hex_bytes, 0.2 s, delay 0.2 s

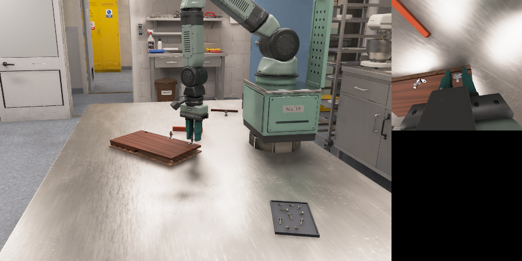R -6 392 1215, -1 100 0, 80 0 -60, 26. Camera 443, 0 29 96, 100 0 0

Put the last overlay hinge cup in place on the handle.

7FE7FB777800800800B95
